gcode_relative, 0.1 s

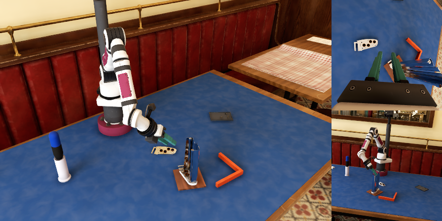R 286 -253 116, 47 46 -75, 87 -37 31, 26. Camera 354 -1134 804, -8 85 -52, 100 9 0

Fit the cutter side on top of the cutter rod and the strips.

G91 G1 X-1.3 Y3.5 Z-2.9 A-2.0 B-0.3 C3.3 S26.0
